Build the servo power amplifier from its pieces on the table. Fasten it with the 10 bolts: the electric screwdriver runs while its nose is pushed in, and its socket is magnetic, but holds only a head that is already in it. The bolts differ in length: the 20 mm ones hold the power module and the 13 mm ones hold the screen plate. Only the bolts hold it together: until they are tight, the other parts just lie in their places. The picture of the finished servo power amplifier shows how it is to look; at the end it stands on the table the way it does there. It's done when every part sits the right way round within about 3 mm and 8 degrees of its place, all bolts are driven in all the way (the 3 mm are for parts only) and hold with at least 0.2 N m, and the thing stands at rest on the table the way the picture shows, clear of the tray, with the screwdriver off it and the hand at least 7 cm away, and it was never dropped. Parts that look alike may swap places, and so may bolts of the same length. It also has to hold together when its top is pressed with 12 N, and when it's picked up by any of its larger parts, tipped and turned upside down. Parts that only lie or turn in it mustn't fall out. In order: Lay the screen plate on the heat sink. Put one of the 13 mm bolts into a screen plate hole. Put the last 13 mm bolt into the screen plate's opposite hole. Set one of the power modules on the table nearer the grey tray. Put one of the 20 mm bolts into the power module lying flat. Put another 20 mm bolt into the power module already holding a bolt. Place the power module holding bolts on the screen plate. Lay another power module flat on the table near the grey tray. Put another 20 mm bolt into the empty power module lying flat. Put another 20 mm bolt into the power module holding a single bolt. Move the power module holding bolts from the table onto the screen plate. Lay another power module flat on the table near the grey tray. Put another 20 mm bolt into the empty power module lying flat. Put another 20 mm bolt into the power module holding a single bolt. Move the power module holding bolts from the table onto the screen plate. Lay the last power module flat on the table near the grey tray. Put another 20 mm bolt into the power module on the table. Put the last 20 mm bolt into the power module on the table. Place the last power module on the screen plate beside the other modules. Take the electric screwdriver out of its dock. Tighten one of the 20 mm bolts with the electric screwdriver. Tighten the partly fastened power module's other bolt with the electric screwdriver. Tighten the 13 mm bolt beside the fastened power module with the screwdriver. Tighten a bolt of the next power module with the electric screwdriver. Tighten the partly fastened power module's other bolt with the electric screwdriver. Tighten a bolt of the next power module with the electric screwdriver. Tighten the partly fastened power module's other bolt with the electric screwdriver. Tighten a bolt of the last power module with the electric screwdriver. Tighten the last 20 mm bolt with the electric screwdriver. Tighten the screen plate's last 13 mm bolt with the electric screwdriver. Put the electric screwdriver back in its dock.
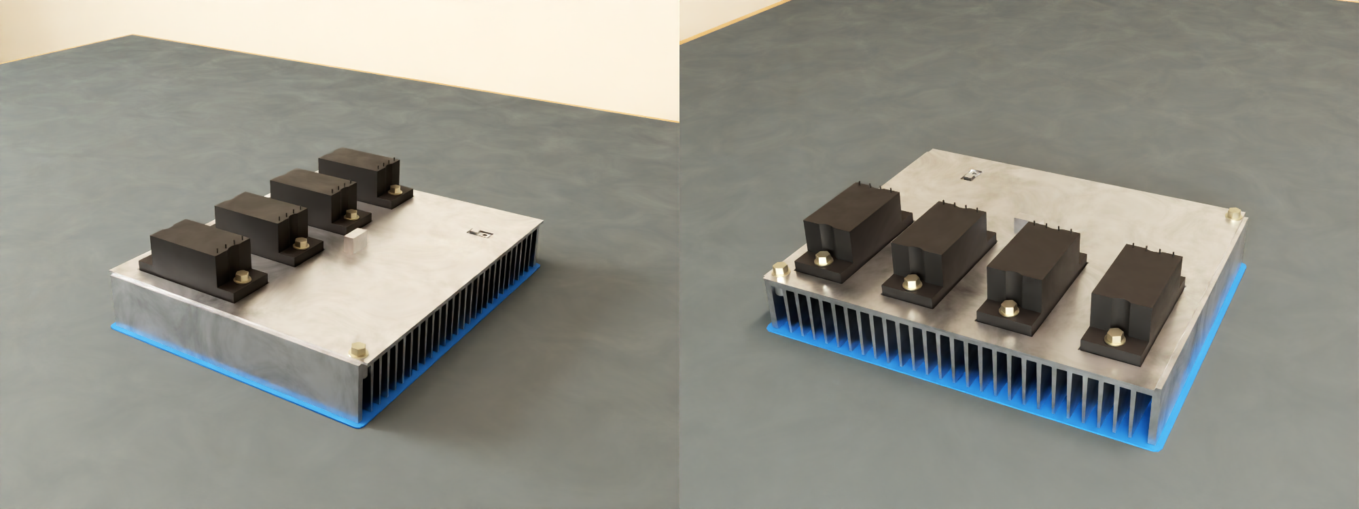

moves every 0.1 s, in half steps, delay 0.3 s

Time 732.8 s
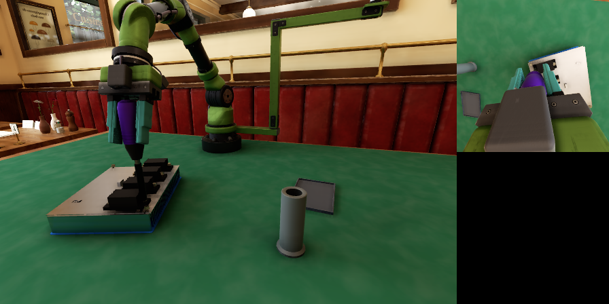C519 R453529348495593463401499512041e462456445

hold
R498510500
hold
hold
hold
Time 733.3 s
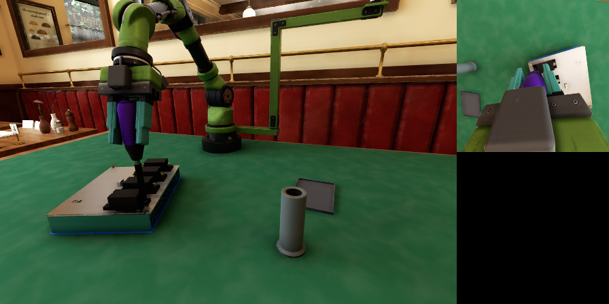C519 R453529348495593463401499512041e461457444

hold
R498508502
R498510502
hold
hold
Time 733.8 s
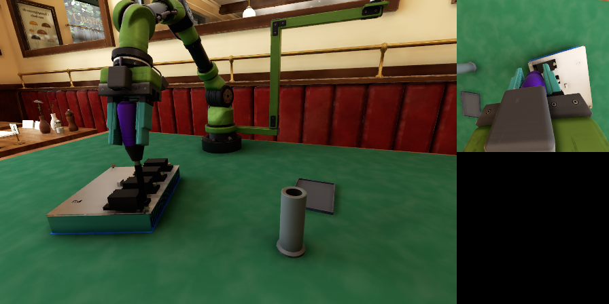C519 R453529348495593463401499512041e461457444

R498508500
hold
hold
hold
R500510500
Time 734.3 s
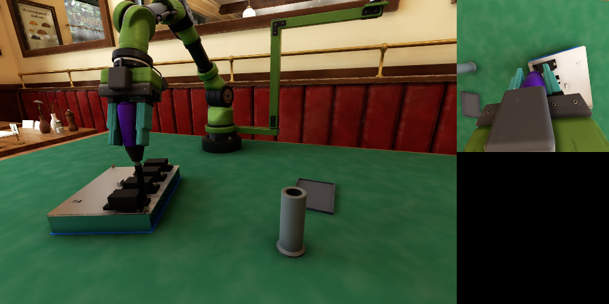C519 R453530348495593463401499512041e461457445

hold
hold
R498508500
hold
hold
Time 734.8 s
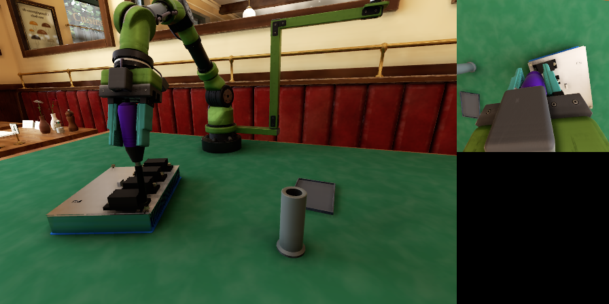C519 R453530348495593463401499512041e461457444

hold
hold
hold
hold
hold
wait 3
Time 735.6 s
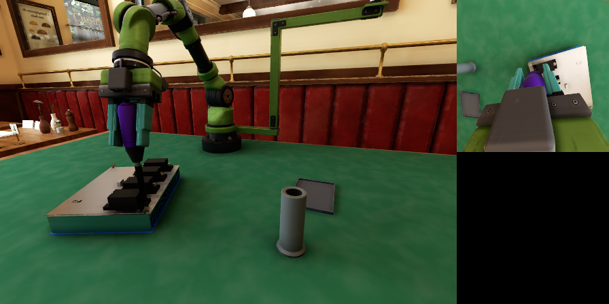C519 R453530348495593463401499511041e461457444

hold
hold
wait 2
R498506502
R498502500
R498494500
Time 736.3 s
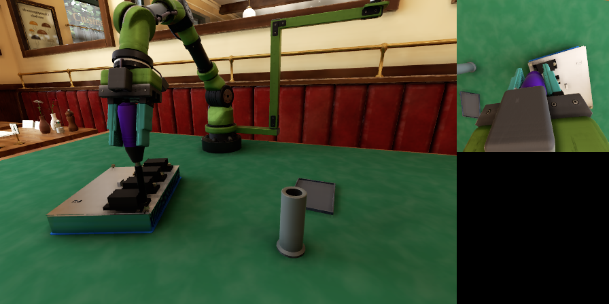C519 R453530348495593463401499512041e461457444

R500484500
R500474502
R500458500
R503460492
R507470483
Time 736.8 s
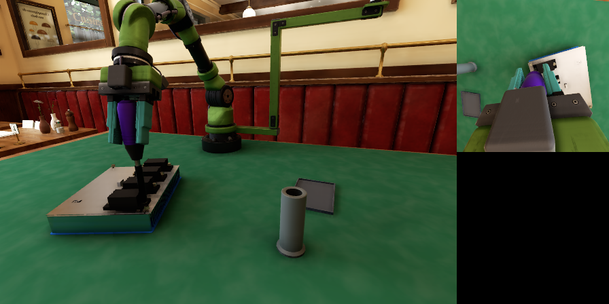C519 R453528348495593463401499512041e462456445

R512484475
R512496473502500500500
R508508479
R505516488
R502518496
